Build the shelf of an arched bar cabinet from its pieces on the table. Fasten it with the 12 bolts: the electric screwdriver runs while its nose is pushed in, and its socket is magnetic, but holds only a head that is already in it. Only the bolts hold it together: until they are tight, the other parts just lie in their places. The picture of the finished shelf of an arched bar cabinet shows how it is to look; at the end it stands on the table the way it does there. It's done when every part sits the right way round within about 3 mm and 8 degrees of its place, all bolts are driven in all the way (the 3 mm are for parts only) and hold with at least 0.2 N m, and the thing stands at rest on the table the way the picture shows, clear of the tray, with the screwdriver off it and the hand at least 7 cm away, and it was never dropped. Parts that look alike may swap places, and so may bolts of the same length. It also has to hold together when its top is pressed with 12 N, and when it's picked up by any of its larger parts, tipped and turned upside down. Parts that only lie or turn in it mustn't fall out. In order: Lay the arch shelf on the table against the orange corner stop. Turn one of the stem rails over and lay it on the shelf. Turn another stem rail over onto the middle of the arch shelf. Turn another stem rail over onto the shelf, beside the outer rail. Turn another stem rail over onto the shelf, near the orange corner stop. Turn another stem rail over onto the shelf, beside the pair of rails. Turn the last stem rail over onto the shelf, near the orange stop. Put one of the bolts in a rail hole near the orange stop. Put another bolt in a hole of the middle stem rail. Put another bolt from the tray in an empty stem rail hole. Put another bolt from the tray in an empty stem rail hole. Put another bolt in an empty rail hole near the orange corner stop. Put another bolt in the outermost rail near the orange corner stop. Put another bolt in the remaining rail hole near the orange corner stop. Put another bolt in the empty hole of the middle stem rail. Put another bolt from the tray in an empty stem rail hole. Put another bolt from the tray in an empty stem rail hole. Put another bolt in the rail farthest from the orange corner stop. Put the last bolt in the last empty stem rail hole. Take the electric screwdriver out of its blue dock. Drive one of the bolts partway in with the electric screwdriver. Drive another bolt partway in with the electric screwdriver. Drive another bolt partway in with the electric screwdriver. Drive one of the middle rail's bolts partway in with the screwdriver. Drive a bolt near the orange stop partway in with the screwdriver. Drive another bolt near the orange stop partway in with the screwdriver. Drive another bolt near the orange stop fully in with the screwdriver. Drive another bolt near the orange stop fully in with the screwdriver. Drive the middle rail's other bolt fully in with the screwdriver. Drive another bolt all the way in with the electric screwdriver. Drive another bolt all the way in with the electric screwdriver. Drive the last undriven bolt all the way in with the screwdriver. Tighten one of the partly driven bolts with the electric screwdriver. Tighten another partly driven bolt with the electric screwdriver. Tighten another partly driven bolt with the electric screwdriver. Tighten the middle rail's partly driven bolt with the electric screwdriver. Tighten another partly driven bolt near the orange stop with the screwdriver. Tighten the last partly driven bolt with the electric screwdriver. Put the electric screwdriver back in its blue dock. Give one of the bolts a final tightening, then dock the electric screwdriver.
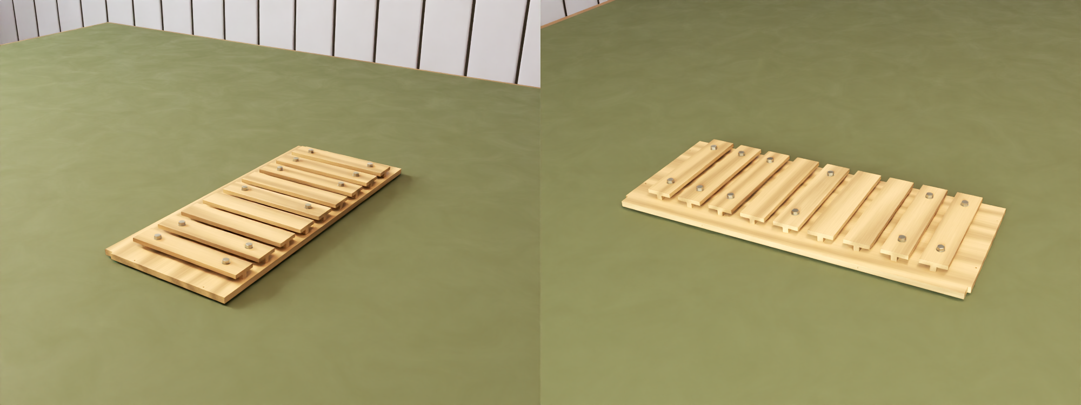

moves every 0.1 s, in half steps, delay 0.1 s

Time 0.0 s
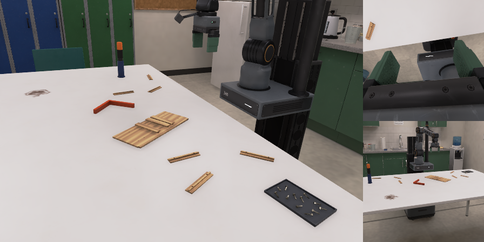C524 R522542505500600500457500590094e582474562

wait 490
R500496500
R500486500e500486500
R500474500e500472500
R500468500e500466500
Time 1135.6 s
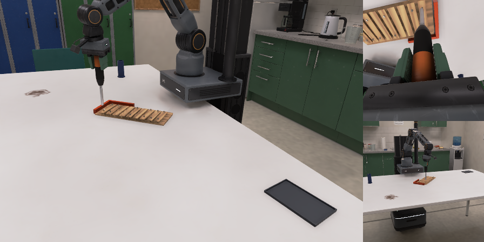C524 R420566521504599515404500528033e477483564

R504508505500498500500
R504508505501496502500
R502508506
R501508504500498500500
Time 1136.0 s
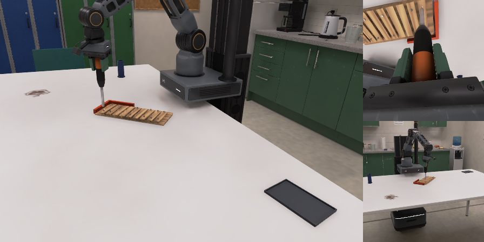C524 R421568522503599515403499525033e477482565

R501510504
R502510501500498500500
R501506502
R501502502
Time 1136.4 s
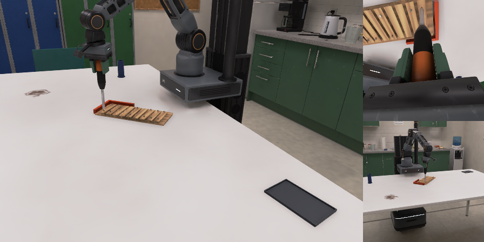C524 R421571523503599515403499524033e476483564

R500500500
R500500500
R500500500
R500502500
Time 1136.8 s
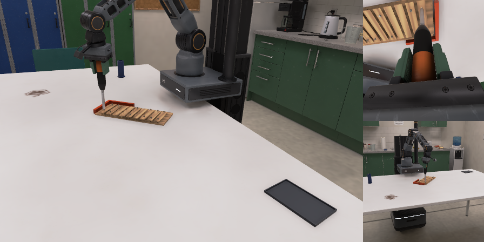C524 R421571523503599515403499524033e476483564

hold
hold
R499504502
hold
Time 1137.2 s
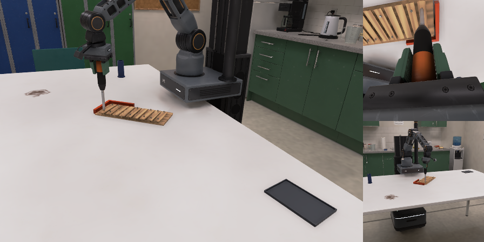C524 R421571523503599514403500524033e476483564

hold
R500498500500500500500
hold
hold
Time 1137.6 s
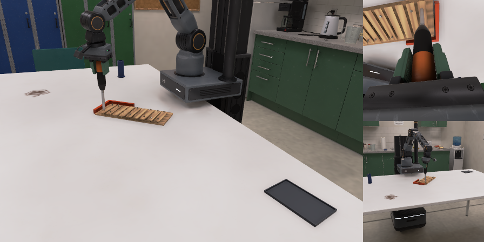C524 R421571523504599514403500524033e476483564

hold
hold
hold
hold
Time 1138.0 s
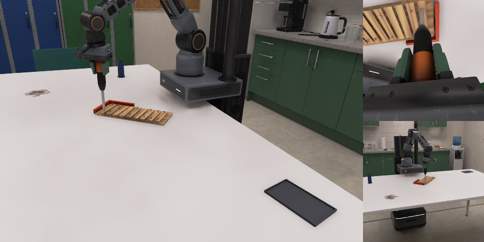C524 R421571523503599514403500524033e476483564

hold
hold
hold
hold
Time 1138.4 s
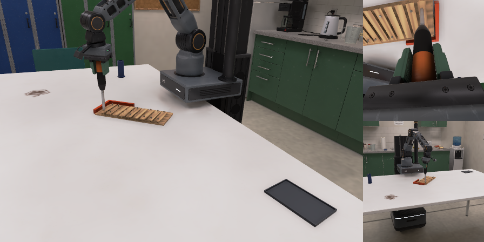C524 R421571523503599514403500524033e476483564

hold
hold
hold
hold
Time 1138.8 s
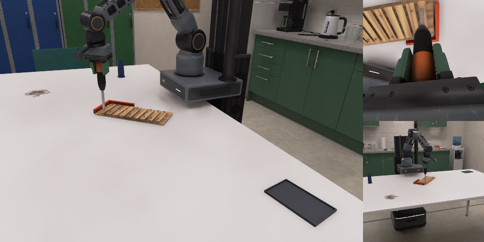C524 R421571523503599514403500524033e476483564

hold
hold
hold
hold
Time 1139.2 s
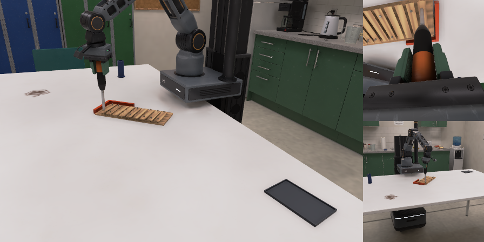C524 R421571523503599514403500524033e476483564

hold
hold
hold
R498500501502500499500
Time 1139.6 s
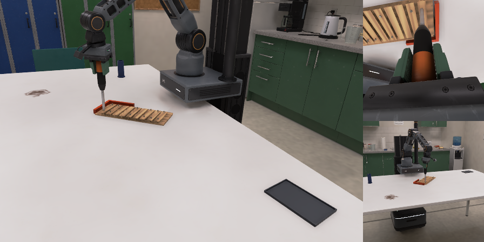C524 R421571523503599514403500524033e476483564

hold
R498500501
hold
R499500498
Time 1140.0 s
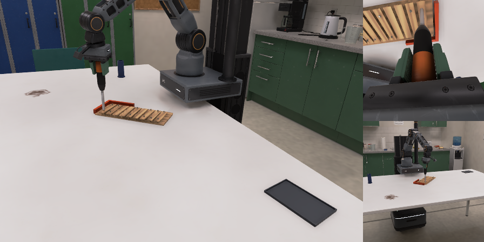C524 R421572523504599515403500524033e476483564

R501498498
R504498499
R502498501
R501498504
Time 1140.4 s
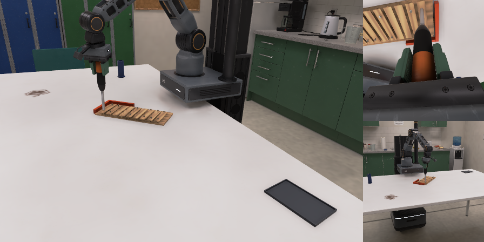C524 R421572522504599515403500524033e476483564

hold
R499498502
hold
R498498499
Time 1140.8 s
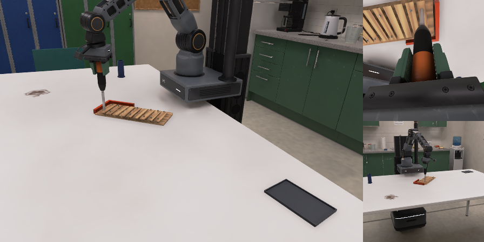C524 R421572523504599515403500524033e476483564

hold
hold
hold
hold
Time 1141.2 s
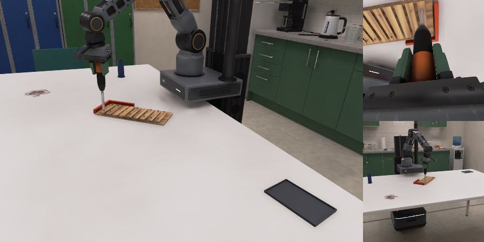C524 R421572523504599515403500524033e476483564

hold
hold
hold
hold
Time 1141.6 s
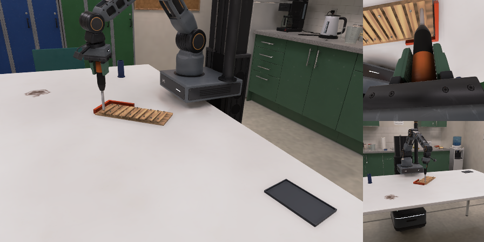C524 R421572523504599515403500524033e476483564

hold
hold
hold
hold
hold
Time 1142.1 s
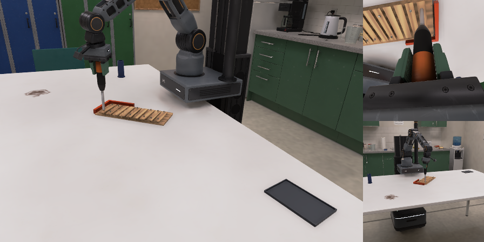C524 R421572523504599515403500524033e476483564

hold
hold
hold
hold
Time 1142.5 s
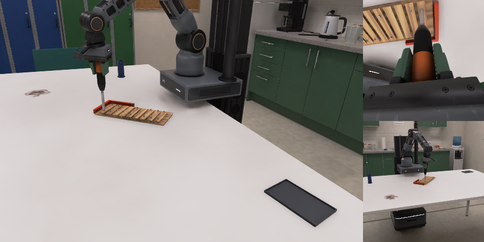C524 R421572523504599515403500524033e476483564

hold
hold
hold
hold
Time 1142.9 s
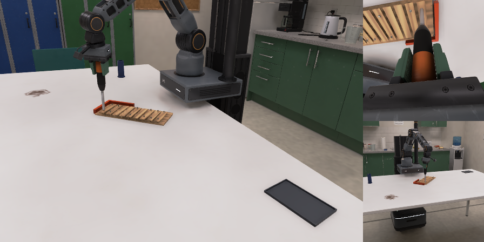C524 R421572523504599515403500524033e476483564

hold
hold
R502500499
hold
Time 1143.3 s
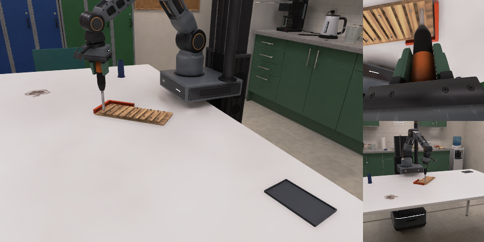C524 R421572523504599515403500524033e476483564

R500502500
R500502500
R500498500
hold
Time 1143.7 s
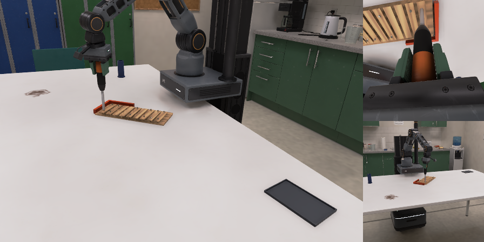C524 R421572523504599515403500524033e476483564

hold
hold
hold
hold
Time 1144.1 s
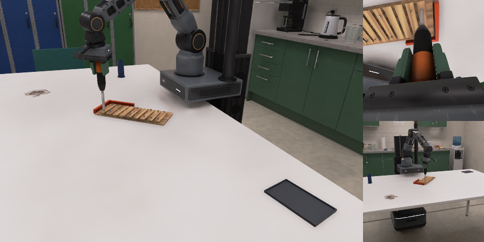C524 R421572523504599515403500524033e476483564

hold
hold
hold
hold
hold
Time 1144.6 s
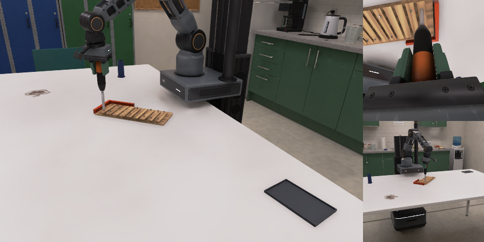C524 R421572523504599515403500524033e476483564

hold
hold
hold
hold
